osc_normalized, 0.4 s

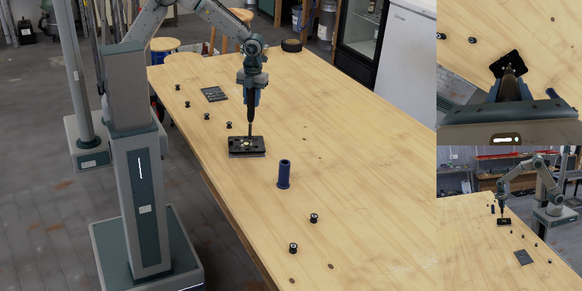R -146 -458 203, 0 1 -100, -74 -68 -1, 34. Base. Camera -1564 210 1006, 79 -30 -54, -36 -93 -1

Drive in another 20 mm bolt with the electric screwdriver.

[0.000, 0.000, 0.000, 0.000, 0.000, 0.000, 0.55, 0.000, 0.000, 0.000]
